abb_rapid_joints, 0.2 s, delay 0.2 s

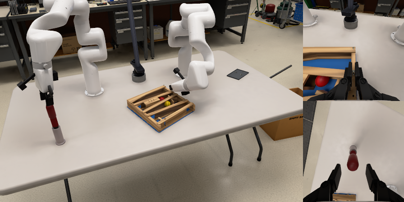R joints -8 0 -18 113 -6 61 45, 501 -566 261, 5 -13 -99, -93 -37 0, 58. L joints 18 31 -1 112 29 93 -161, 338 122 85, -84 -25 -48, -29 96 0, 6. Camera 1566 -414 833, -81 26 -53, 33 94 -4
T_ROB_R: MoveAbsJ [-7.5,0.1,-18.5,112.9,-6.3,61.3,45.2], vmax, fine, tool0;
T_ROB_R: g_MoveTo 58.1;
T_ROB_L: MoveAbsJ [17.5,30.7,-1.2,112.2,29.1,93.4,-160.9], vmax, fine, tool0;
T_ROB_L: g_MoveTo 6.2;

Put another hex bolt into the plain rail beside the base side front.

T_ROB_L: MoveAbsJ [15.8,35.7,-0.6,107.6,29.7,98.5,-161.5], vmax, fine, tool0;
T_ROB_L: g_MoveTo 0.0;
